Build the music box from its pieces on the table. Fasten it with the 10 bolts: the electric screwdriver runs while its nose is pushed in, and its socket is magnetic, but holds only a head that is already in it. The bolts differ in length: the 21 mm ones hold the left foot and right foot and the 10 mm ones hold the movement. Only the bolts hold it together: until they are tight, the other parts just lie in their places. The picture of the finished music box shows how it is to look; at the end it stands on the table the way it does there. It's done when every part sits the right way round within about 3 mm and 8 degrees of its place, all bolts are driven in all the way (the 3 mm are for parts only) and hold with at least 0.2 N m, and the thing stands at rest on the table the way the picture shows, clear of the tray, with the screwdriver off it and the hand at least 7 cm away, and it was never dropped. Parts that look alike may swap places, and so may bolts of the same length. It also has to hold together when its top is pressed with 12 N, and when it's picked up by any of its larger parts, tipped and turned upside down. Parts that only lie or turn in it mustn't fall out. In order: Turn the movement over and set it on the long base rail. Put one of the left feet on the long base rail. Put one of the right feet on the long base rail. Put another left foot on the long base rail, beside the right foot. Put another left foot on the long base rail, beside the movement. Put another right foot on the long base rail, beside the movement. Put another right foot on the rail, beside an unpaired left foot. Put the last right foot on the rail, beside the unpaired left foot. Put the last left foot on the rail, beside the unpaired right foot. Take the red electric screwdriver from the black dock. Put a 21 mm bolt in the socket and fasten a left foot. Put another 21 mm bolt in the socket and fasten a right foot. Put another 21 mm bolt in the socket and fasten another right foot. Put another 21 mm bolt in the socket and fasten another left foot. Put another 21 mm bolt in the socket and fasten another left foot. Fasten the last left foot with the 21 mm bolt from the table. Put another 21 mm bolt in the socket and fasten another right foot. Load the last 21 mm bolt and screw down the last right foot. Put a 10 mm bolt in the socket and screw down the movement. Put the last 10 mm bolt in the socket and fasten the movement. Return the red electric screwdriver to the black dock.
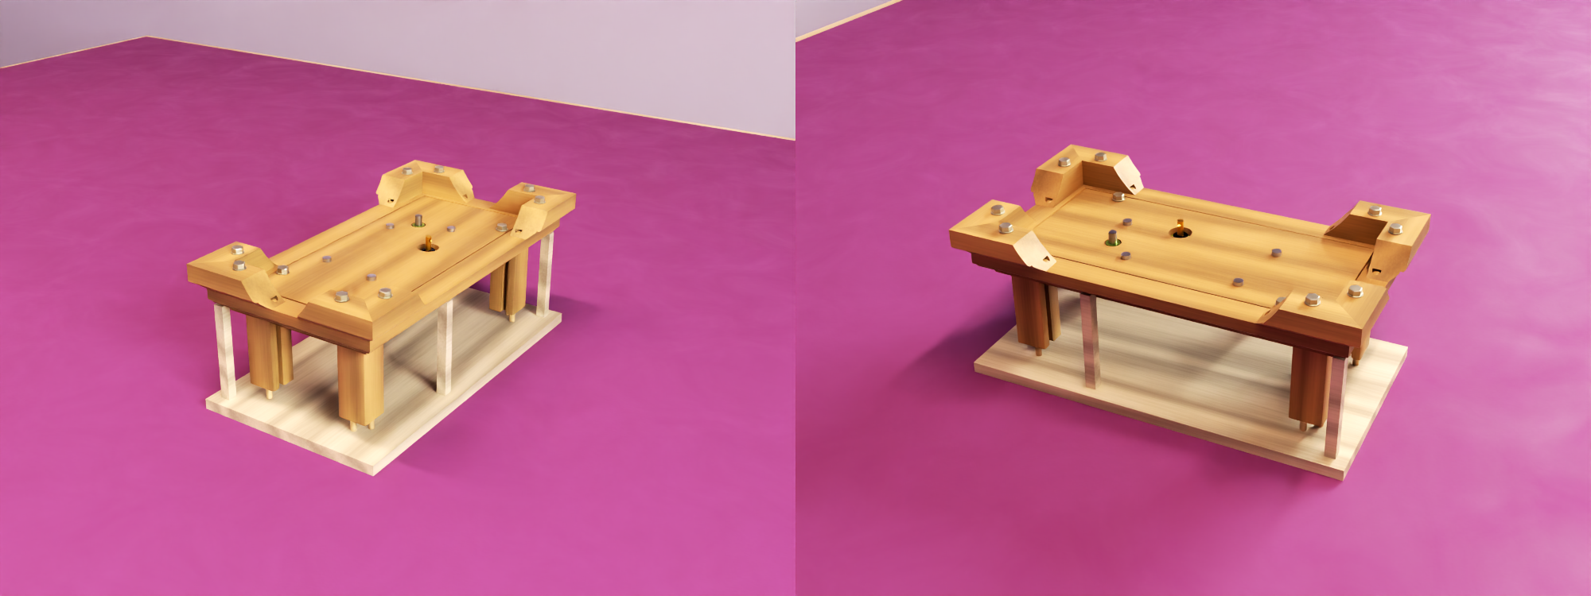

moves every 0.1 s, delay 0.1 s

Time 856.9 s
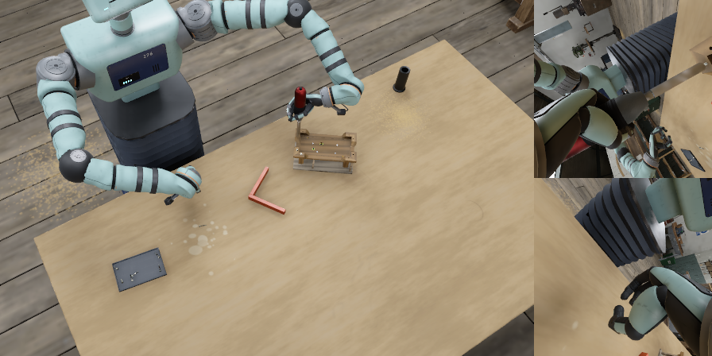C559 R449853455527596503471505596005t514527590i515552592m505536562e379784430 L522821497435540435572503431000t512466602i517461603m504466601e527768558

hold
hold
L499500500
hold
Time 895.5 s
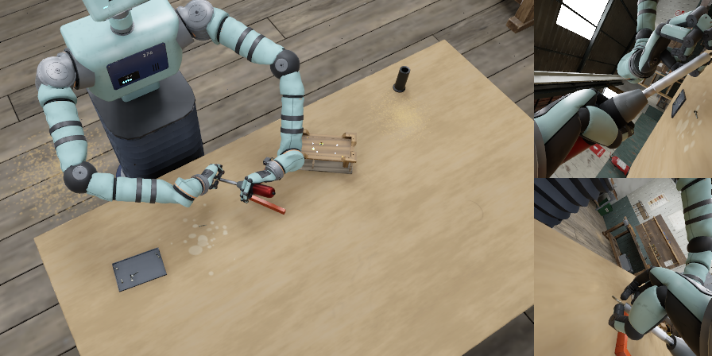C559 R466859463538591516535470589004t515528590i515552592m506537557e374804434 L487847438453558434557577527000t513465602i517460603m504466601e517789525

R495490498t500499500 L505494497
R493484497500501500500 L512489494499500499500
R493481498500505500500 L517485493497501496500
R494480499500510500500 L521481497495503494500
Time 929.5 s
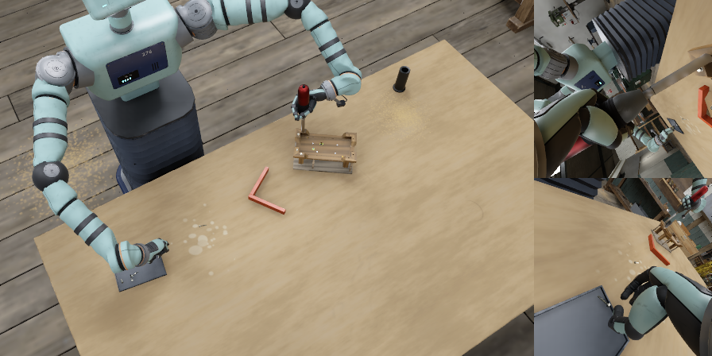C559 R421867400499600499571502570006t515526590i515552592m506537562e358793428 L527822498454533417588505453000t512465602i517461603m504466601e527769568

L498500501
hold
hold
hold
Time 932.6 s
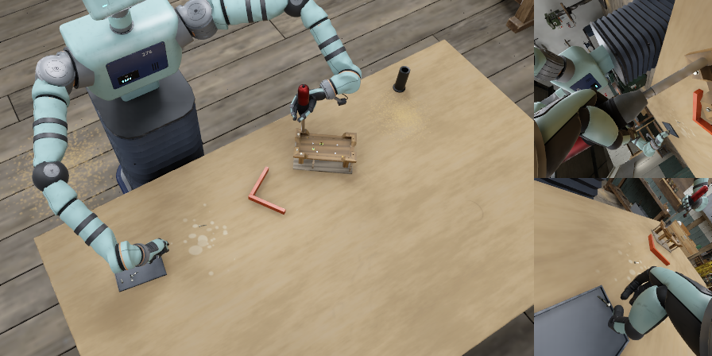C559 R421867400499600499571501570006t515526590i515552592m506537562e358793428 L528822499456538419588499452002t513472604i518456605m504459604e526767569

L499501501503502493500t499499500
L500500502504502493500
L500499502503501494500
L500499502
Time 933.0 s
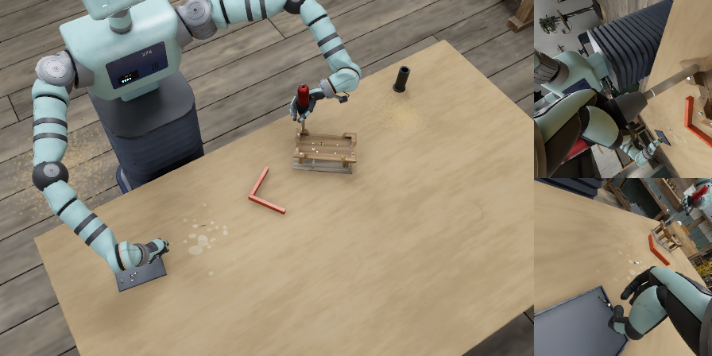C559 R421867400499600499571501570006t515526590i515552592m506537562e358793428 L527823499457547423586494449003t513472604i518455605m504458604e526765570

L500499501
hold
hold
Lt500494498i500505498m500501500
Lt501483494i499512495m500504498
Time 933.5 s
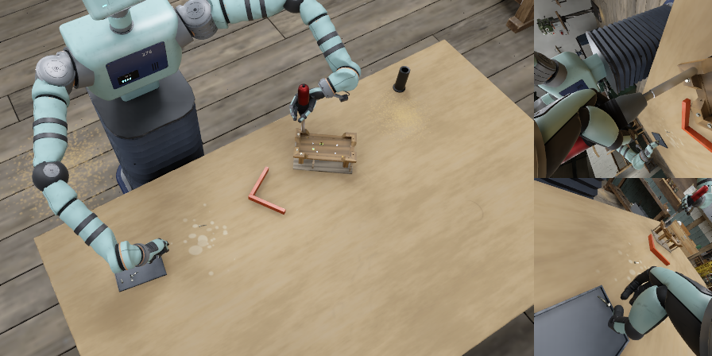C559 R421867400499600499571501570006t515526590i515552592m506537562e358793428 L528823499458549423586492449003t513473604i518455605m504458604e526764570

Lt502473488i498519491m501508496
Lt503472486i498521488m501509495
Lt502476488i498521488
Lt502478490
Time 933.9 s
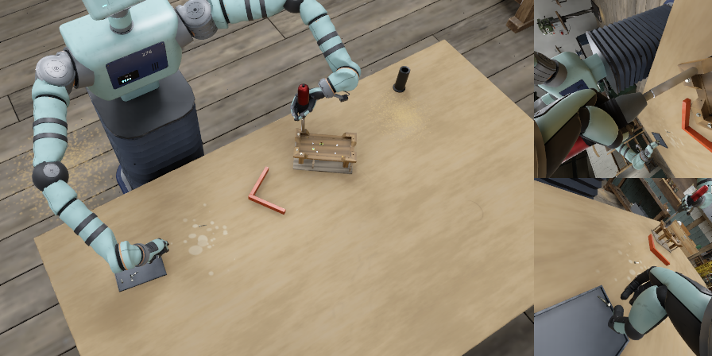C559 R421867400499600499571501570006t515526590i515552592m506537562e358793428 L528823499458548423586492449000t514464601i518458604m504464602e526764570

Li498521488m500503498
hold
Lt502479489
Lt502478489
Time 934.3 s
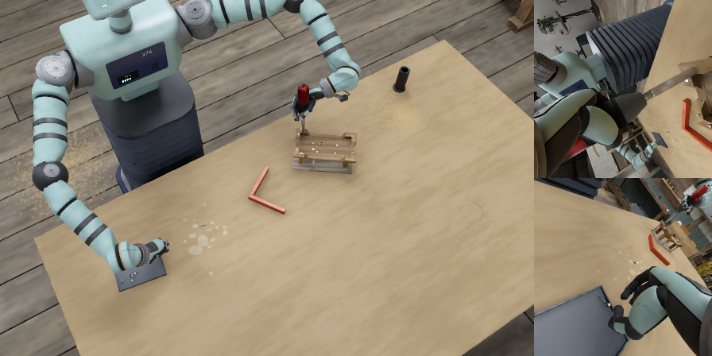C559 R421867400499600499571501570006t515526590i515552592m506537562e358793428 L528823499458548423586492449000t514464602i517458604m505465601e526764570

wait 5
Lt501479489
L501498498502501500500
L503499493508501502500
L505500488512500504500t501479490
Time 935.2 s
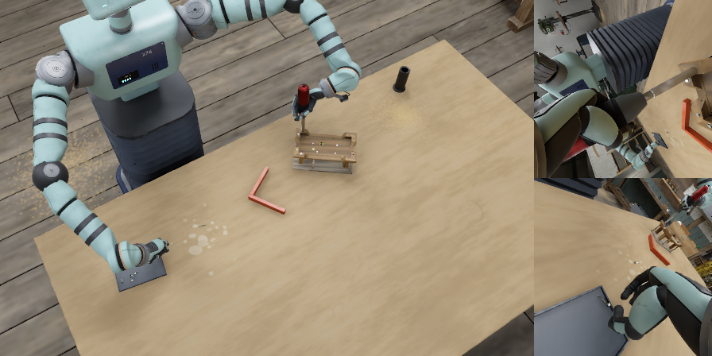C559 R421867400499600499571502570006t515526590i515552592m506537562e358793428 L528823499458549424585493448000t514464601i517458604m505465601e526765569

L505501486513500505500i498521487
L505502487513500505500
L505502487513500504500
L505503487513500504500i498520488
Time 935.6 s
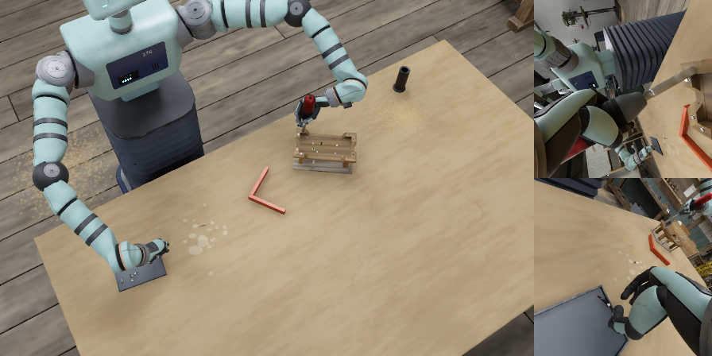C559 R421867400499600499571502570006t515526590i515552592m506537562e358793428 L530825493453559434585511449000t514465601i518459604m505466601e527769557

L504504487513500505500
L503503489511500504500
L501499494
L499495499
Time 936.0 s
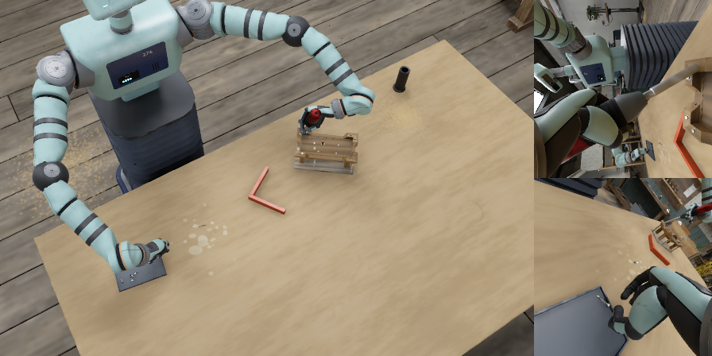C559 R421867400499600499571502570006t515526590i515552592m506537562e358793428 L533828488448566446584527452000t514465601i518459604m505466601e525775544

L498492502
L499491503
L502490505t500479490
L503491506
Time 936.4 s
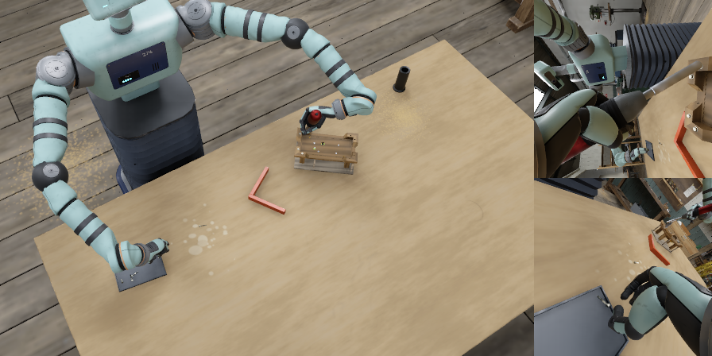C559 R421867400499600499571502570006t515526590i515552592m506537562e358793428 L533826488448567447584527452000t514465601i518459604m505466601e525775543

hold
Li498520488
hold
hold
hold
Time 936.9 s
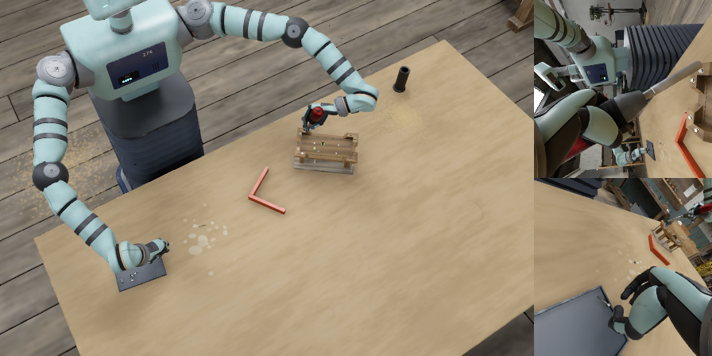C559 R421867400499600499571502570006t515526590i515552592m506537562e358793428 L535824489448567447584527452000t513465601i518459604m505466601e525774543

hold
hold
hold
hold
hold
hold
hold
hold
Li498521488
hold
hold
Lt499479490i498521487
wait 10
Lt499480490
hold
hold
hold
Lt499480491
hold
hold
hold
hold
hold
hold
Lt498479491
hold
hold
Lt498479490
hold
hold
hold
hold
hold
R497502503500501500500 L498492499501500500500
R494508506500502500500 L499484496501499501500
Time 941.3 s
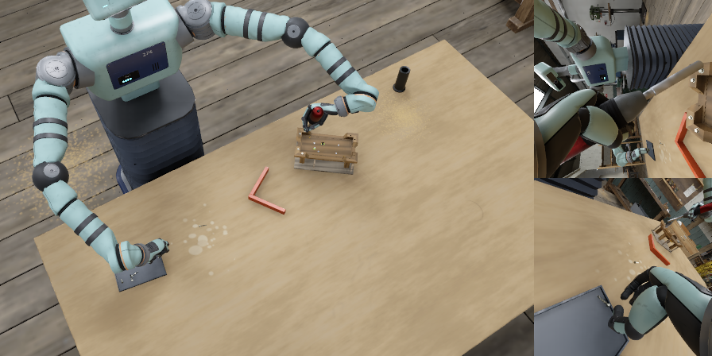C559 R421867400499600499571502570006t515526590i515552592m506537562e358793428 L535824489448567447584527452000t513465602i517460604m505466601e525774543

R493510506500502500500 L497481492502494503500
R495508505500502500500 L493483489503489506500e500494500
R498507503 L489489488503487507500
R499507502t500501500i500499500 L487496488503486508500
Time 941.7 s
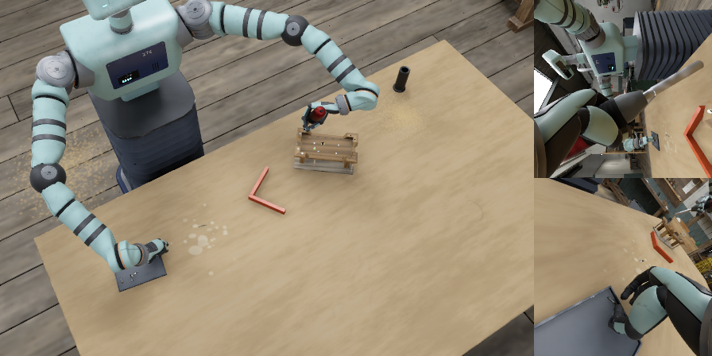C559 R419872402499600499573502568006t515526590i515552592m506537562e356795428 L534818484449565443586535463000t513465602i517460604m505466601e525772543

R498504501t500502499i500498499 L485502487503485509500
R497501500t500504499i500496499m500500498 L483505486503485509500i498521487
R496502499t501505498i501495498m500500497 L481507486504485509500
R495502498 L479509487504485509500
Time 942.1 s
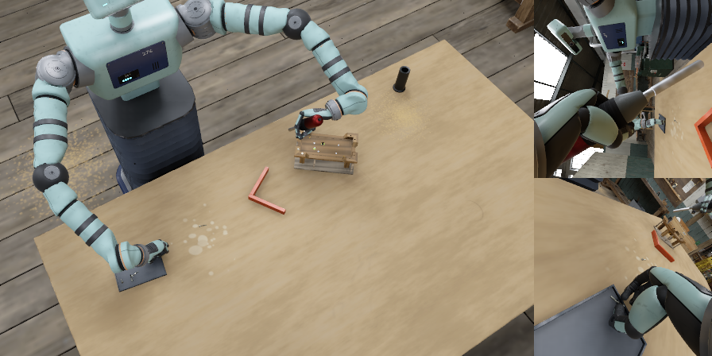C559 R419873402499600499573502568002t515529590i515550590m506537561e357797428 L528820477454561436586548484000t513465602i517460604m505466601e526771548

R494502497t500503499m500500497 L479512486504485508500
R494501497t500503499i500498500 L478513485504485508500e501502502
R494501497i500498501m500500497 L477515485504485509500
R494502497t500502499 L476516485504485509500
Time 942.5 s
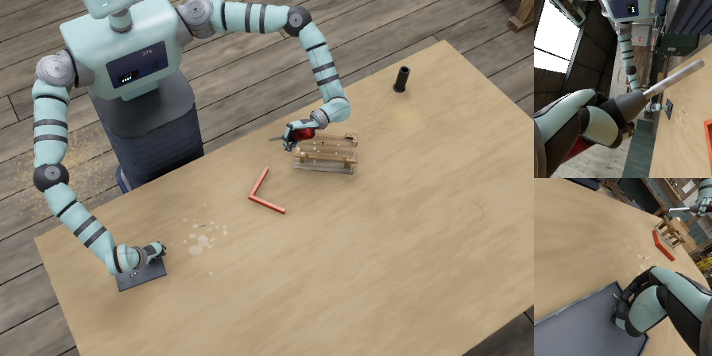C559 R418874400499600499573501568000t515533588i516546588m506537557e357797429 L519827470460559430580560506000t513465602i517460604m505466601e527771552

R495503498t500502500i500498501m500500497 L475517484504485508500
R496503499 L474518482504485508500t497480491
Rm500500498 L473518481503485508500e500513493
Rt500502499m500501498 L472518481503485508500
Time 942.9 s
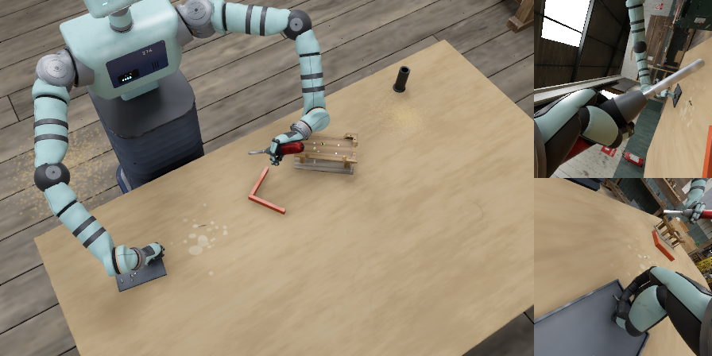C559 R417874400499600499573501568000t515534588i516545588m506537554e357798429 L509835462468558425567570526000t513465602i517460604m505466601e527775552

Rt500503499i500498501 L473518481504486508500
L472518481504487508500
L475515483503489506500
Ri500498501 L482510487503492504500
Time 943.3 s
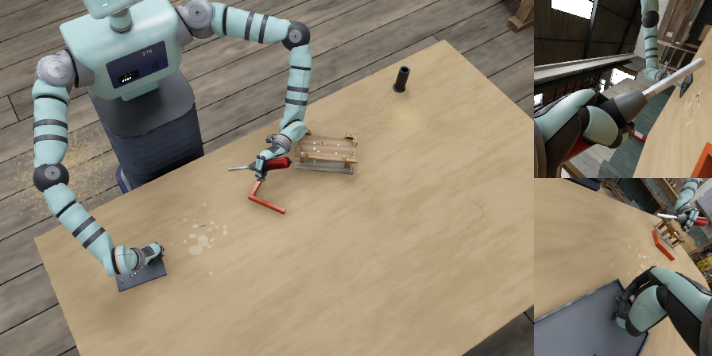C559 R417874399499600499574501568000t515534589i516544588m506538553e357798429 L498844454476559423551576541000t513465602i517460604m505466601e526783548

R498501501 L489504493502495502500
R498499501 Le499502495
R498497501 L498498500
R498494501i500498500
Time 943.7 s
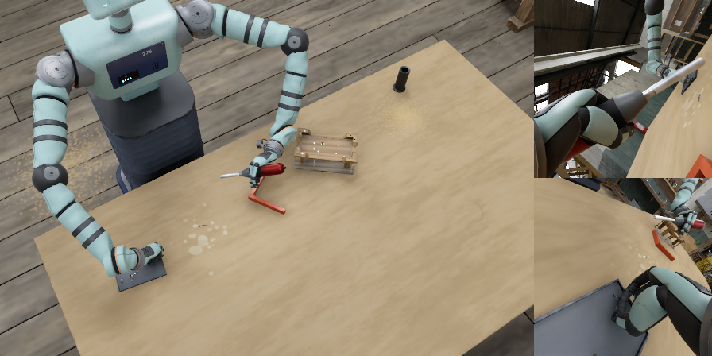C559 R417874399499600499573502568000t515534589i516544589m506538553e357797428 L495847451478559423546576546000t513465602i517460604m505466601e525787546

R498491501t500504499i500497500
R498488501
R498488502
R500502502t501505498i501496498
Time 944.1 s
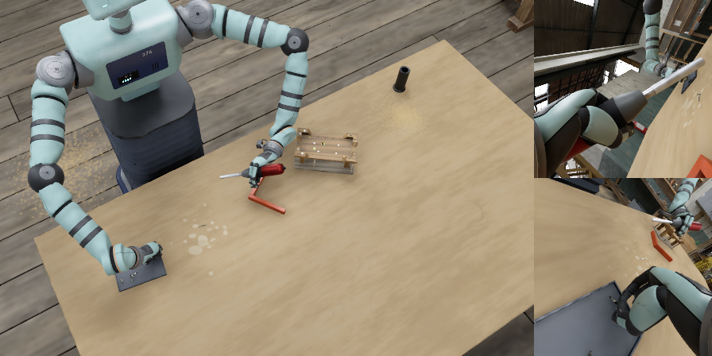C559 R416870399499600499573502568000t515535589i516543590m506538553e355795428 L495847451478559423546576546000t513465602i517460604m505466601e525787546

R500506501
hold
hold
hold
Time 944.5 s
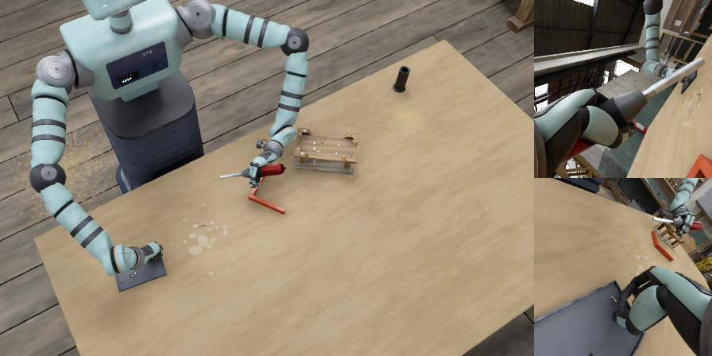C559 R417872399499600499573502568000t515535590i517543590m506538553e355796428 L495847451478559423546576546000t513465602i517460604m505466601e525787546

R498496502
R498491501
R498488501
R499491501 Lt496480491
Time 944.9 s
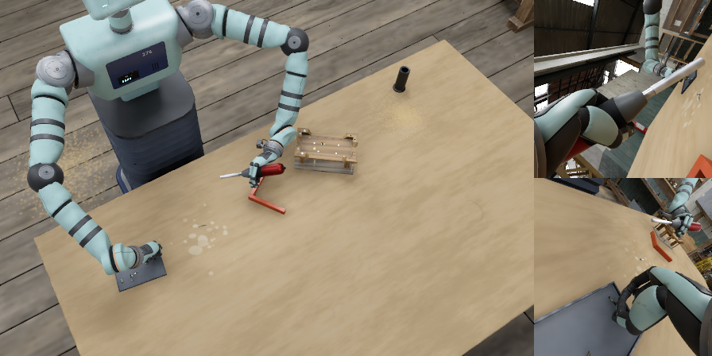C559 R416870399499600499573502568000t515535590i517543590m506538553e355795428 L495847451478559423546576546000t513465602i517460604m505466601e525787546

hold
hold
L499497501
R500498502500499500500
R504497503t500502498i500499499m500499503
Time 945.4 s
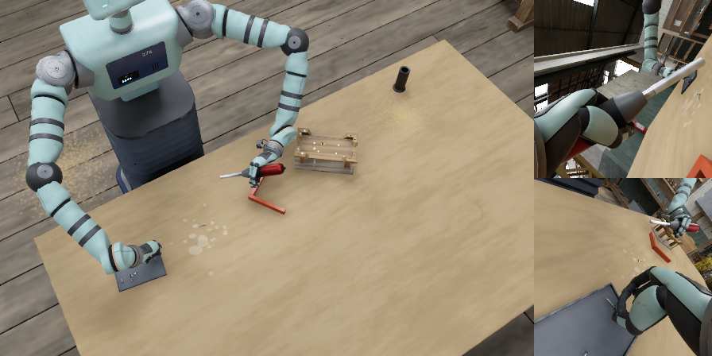C559 R416869399499600499573502568000t515535590i517543590m506538553e354793427 L495847451478559423546576546000t513465602i517460604m505466601e525787546

R509495504500499500500t500498500i499502501m500498506
R511495505500498500500t500492501i499509501m500499506
R509496504t500492501i499508501m500500505
R504496503m500501505
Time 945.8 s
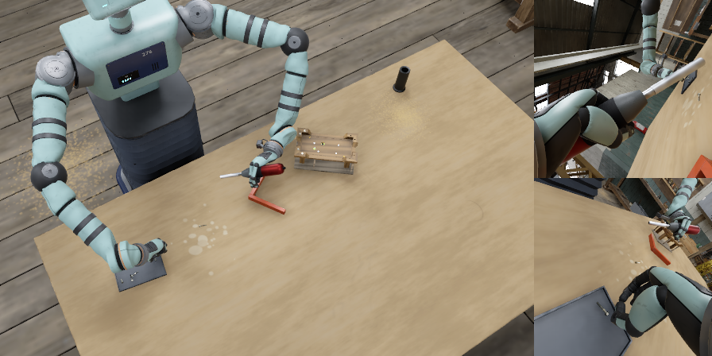C559 R421867400498600499571502570000t515531590i516549591m506536558e357793428 L495847451478559423546576546000t513465602i517460604m505466601e525787546

R501497502
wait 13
Lt495480491
hold
hold
hold
hold
hold
hold
hold
hold
Li497521486
hold
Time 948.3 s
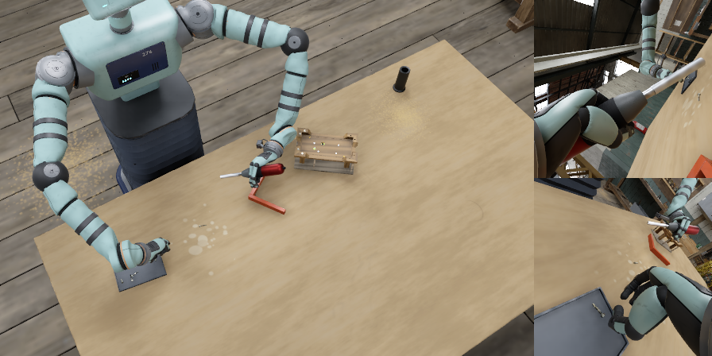C559 R421867400499600499572502570006t515527590i515552592m506537563e358793428 L495847451478559423546576546000t513465602i517460603m505466601e525787546

Li497521487
Li497520488
hold
hold
hold
hold
Li497521487
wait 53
R498497501
R496494500500503500500
R494491498500507500500
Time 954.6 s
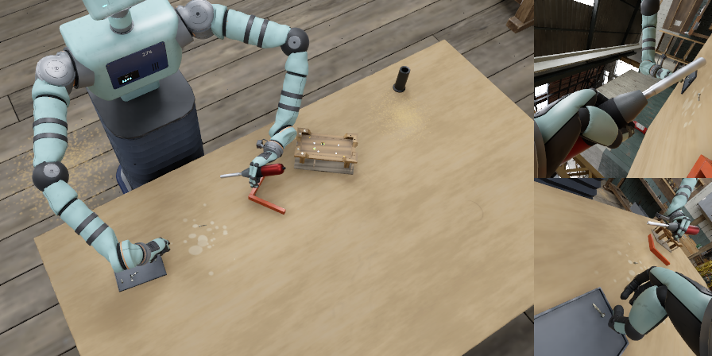C559 R421867400499600499572502570006t515527590i515552592m506537563e358793428 L495847451478559423546576546000t513465602i518460603m505466601e525787546

R492490495500511500500
R492491494500513500500
R493496496500513500500
R494501497500512500500
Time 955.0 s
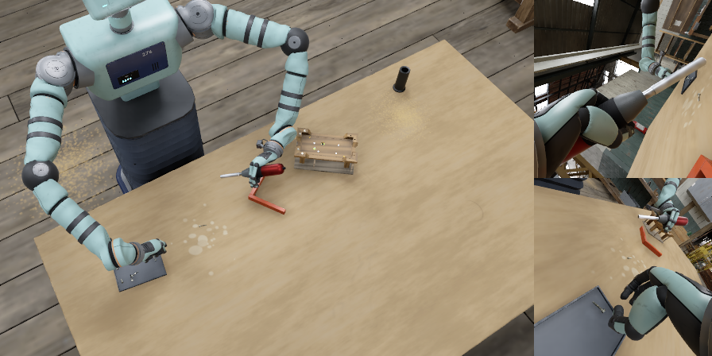C559 R419864398498600499581502558006t515527590i515552592m506537563e352790427 L495847451478559423546576546000t513465602i518460603m505466601e525787546

R496507499500507499500
R498510501499503499500
R499506502
R499501502500500500500
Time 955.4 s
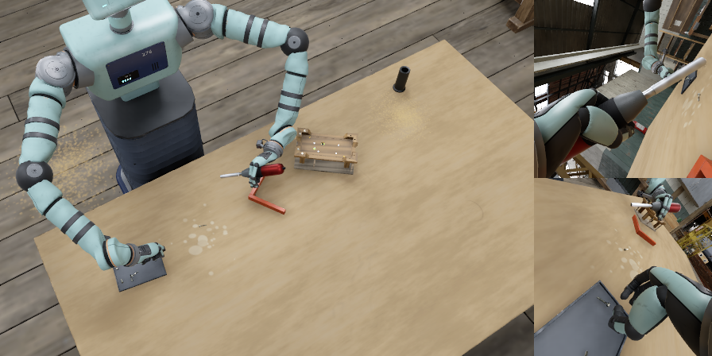C559 R417867397499600499588502548006t515527590i515552592m506537563e348792427 L495847451478559423546576546000t513465602i518460603m505466601e525787546

hold
hold
hold
hold
hold
hold
hold
hold
hold
hold
Li497521486
hold
hold
Lt495480491i497520487
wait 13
R499500502500498500500
